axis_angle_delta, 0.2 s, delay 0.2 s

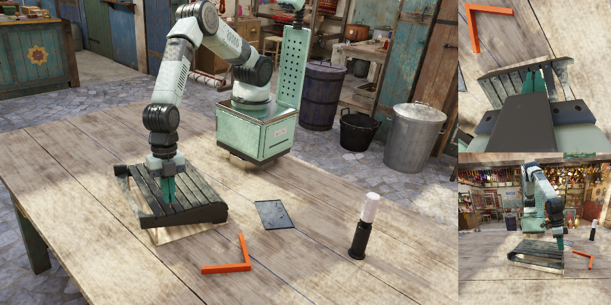R 541 171 146, 7 18 -98, 94 -34 0, 5. Camera 998 838 713, -63 -62 -47, -71 70 5

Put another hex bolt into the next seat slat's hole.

position: 0.0 -0.1 -0.9; rotation: 0.22 -0.80 -0.56 0.1; gripper: 0.6
